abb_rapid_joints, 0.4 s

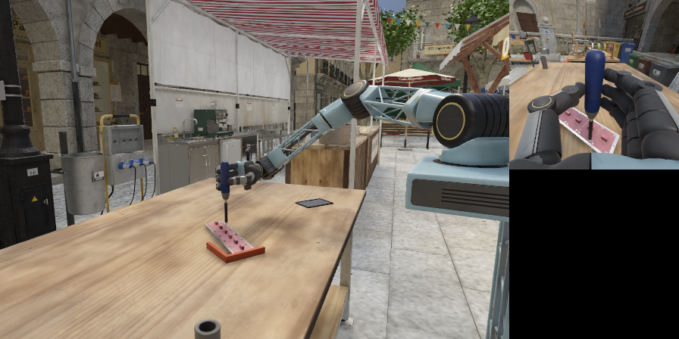R joints 47 79 47 81 37 71 -42, 787 42 941, 2 100 -3, 100 -2 1, 25, tips 0 -26 175, 30 22 178, 0 22 178, -30 22 178. Torso joints 516. Base. Camera 82 1012 1177, 51 -84 -16, -86 -52 0
MoveAbsJ [46.5,78.7,47.2,81.2,36.6,71.1,-41.5], vmax, fine, tool0;
g_MoveTo 25.0;
Set_thumb [0.0,-26.4,175.4];
Set_index [30.3,22.4,177.8];
Set_middle [0.0,21.9,177.8];
Set_ring [-30.3,21.6,178.1];
Set_torso [515.9];
Set_base [0.0,0.0,0.0];

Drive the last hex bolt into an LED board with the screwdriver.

MoveAbsJ [46.5,79.0,47.0,80.9,36.4,71.2,-41.7], vmax, fine, tool0;
g_MoveTo 9.9;
Set_thumb [0.0,-1.2,165.4];
Set_index [30.3,8.3,172.8];
Set_middle [0.0,7.0,172.0];
Set_ring [-30.3,5.9,172.2];
